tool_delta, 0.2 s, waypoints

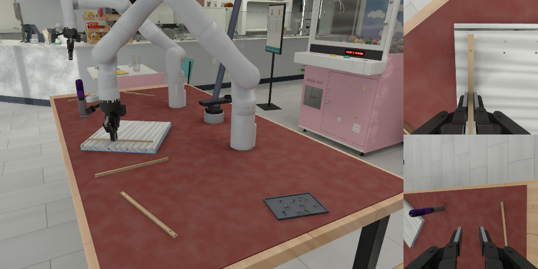R -749 209 1776, 2 93 -36, -42 34 84, 30. L -342 431 1096, 0 100 0, 10 0 100, 8. Camera 489, 0 36 93, 100 0 0

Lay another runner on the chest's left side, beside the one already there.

R500532543488496495500 L500500500500500500492
